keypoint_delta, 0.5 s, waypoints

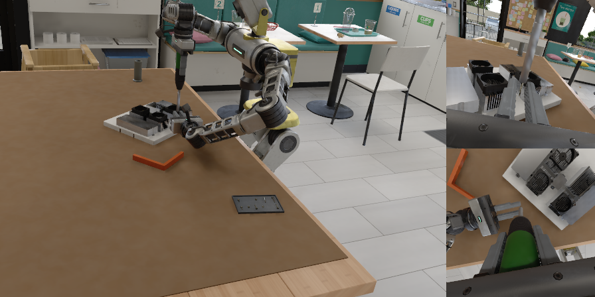R -101 537 1707, -1 100 -1, -38 0 92, 37. L -97 709 1698, -39 0 92, 92 0 39, 13. Base. Camera 818, 5 44 90, 99 -11 0

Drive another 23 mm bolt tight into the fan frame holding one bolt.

R491492561485501535513501466 L545488432503544497503542497 B500500500
